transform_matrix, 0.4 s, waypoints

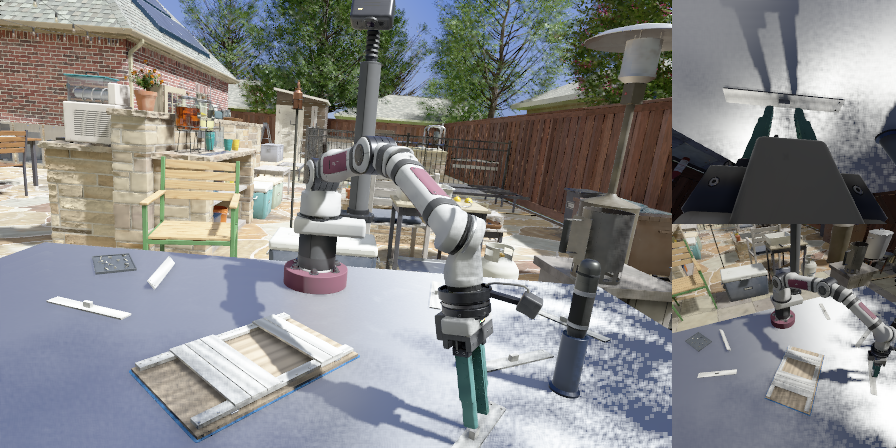R 557 261 42, 15 19 -97, -79 61 -1, 30. Camera 1064 57 396, -98 -1 -21, -3 100 7
matrix: -0.590 -0.793 0.152 0.557 -0.770 0.610 0.188 0.261 -0.242 -0.007 -0.970 0.042; gripper: 0.030

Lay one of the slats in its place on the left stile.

matrix: -0.597 -0.787 0.153 0.557 -0.765 0.616 0.186 0.261 -0.241 -0.006 -0.970 0.020
